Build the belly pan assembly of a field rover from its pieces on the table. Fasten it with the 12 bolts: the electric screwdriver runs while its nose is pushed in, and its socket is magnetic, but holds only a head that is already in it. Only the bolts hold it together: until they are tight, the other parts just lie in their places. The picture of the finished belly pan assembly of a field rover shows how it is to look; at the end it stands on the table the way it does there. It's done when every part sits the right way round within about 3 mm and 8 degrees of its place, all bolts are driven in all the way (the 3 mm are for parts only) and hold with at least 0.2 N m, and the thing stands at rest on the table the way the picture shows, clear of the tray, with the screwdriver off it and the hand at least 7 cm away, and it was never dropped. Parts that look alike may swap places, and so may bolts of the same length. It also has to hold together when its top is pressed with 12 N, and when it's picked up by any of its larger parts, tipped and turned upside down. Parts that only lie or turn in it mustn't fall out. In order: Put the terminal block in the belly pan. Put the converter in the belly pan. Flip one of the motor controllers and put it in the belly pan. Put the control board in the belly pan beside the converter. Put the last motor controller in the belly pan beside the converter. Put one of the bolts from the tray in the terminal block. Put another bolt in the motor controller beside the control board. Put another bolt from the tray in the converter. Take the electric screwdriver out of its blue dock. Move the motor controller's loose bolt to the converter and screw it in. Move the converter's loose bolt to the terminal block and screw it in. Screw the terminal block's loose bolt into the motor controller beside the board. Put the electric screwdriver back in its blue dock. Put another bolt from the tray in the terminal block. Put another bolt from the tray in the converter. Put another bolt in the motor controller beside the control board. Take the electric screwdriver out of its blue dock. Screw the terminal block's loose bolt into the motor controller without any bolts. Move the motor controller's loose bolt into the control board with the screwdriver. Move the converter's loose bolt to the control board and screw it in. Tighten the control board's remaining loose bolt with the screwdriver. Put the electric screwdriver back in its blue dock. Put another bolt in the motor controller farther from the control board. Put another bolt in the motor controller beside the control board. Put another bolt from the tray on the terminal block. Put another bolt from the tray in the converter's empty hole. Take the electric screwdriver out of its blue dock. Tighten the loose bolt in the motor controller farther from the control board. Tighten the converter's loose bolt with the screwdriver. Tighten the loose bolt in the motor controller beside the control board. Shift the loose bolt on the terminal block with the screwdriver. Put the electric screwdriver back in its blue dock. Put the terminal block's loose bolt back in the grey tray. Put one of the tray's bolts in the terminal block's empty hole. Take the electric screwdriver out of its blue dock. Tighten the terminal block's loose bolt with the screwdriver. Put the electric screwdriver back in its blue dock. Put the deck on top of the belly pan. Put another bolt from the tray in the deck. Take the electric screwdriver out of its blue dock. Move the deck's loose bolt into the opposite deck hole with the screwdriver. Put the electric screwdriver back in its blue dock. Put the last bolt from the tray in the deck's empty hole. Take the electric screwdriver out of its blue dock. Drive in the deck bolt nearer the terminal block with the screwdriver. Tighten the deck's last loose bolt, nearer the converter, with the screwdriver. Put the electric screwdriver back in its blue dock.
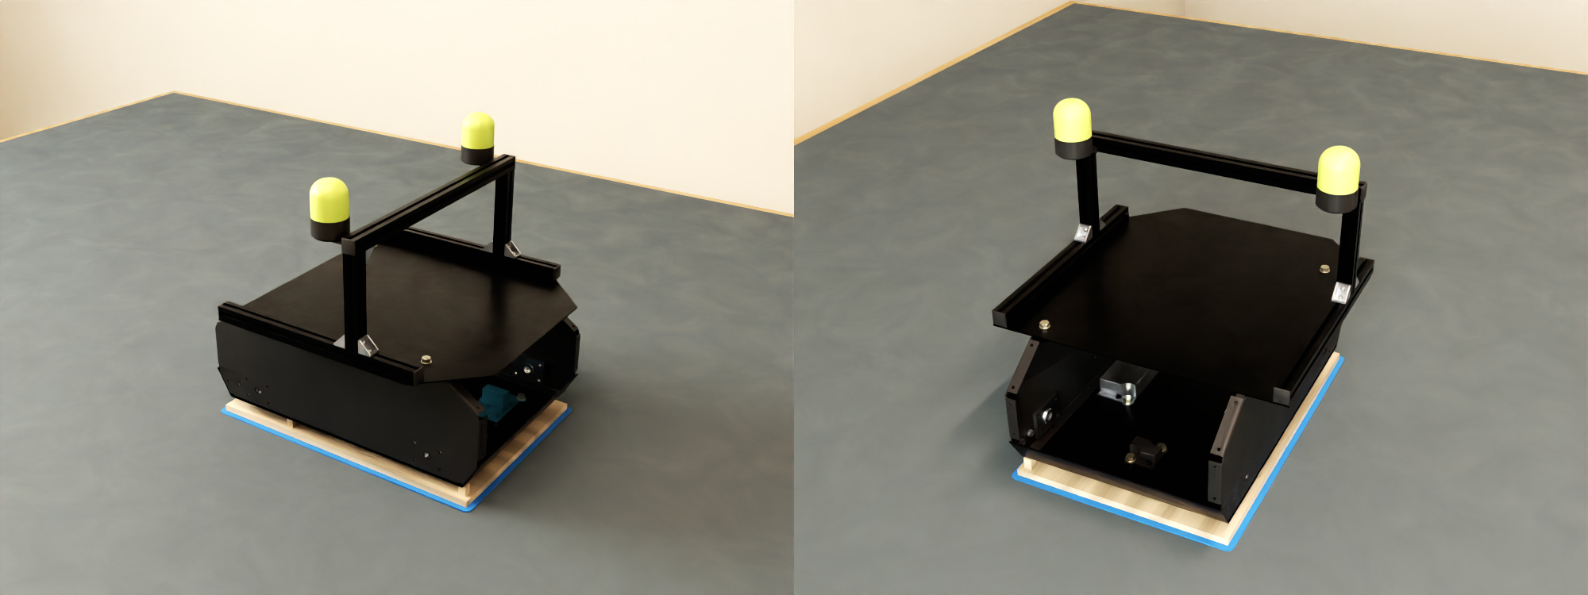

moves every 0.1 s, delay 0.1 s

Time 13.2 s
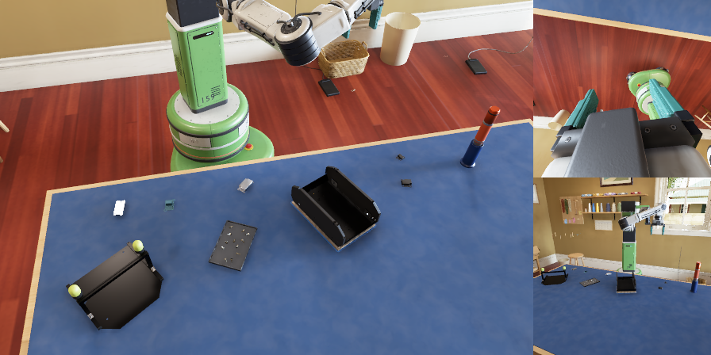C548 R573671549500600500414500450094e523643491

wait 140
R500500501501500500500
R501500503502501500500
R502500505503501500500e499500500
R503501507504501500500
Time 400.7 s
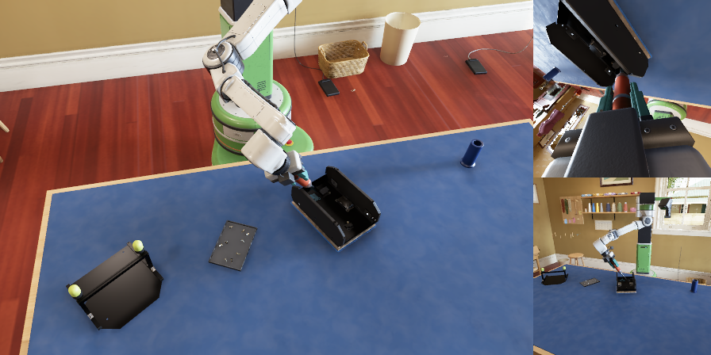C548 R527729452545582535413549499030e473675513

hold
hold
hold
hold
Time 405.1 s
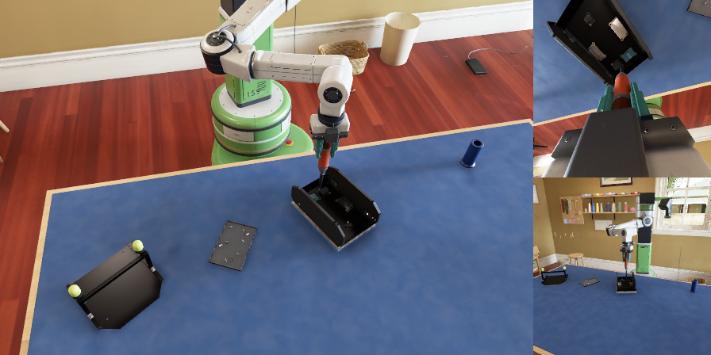C548 R545716464500600500401500490030e472663509

hold
hold
hold
hold
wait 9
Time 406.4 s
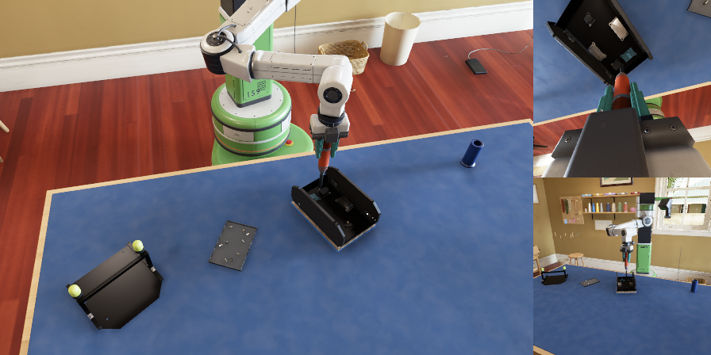C548 R545716464500600500401500490030e472663509

hold
hold
hold
hold
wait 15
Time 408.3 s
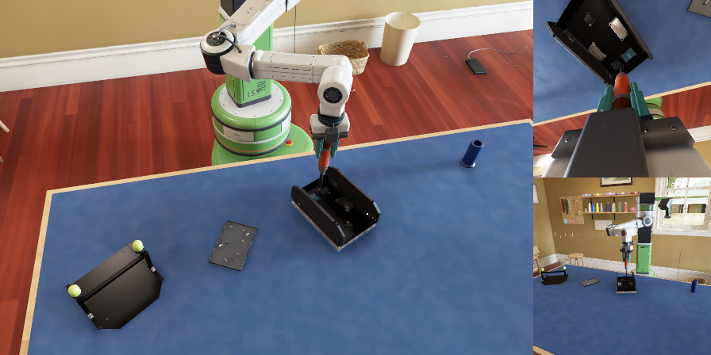C548 R545716464500600500401500490030e472663509

hold
hold
hold
hold
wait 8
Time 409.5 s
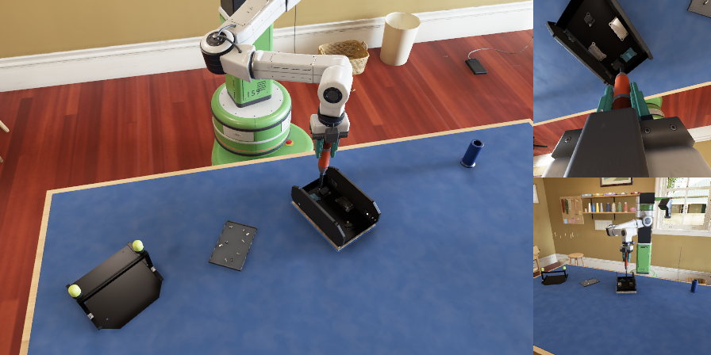C548 R545716464500600500401500490030e472663509

hold
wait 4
R502499496
R507499486
R514499476e519493484
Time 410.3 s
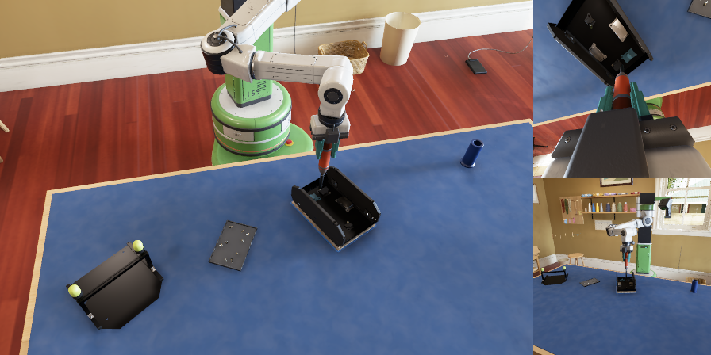C548 R546716461500600500401500490030e474663508

R519499467
R521499462
R522499460
R522499460e537493480
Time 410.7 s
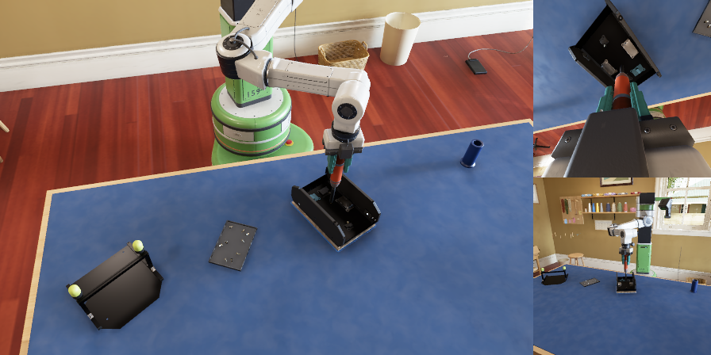C548 R553717448500600501401500490030e483661501

R521499461
R519499466
R515500473
R510499481
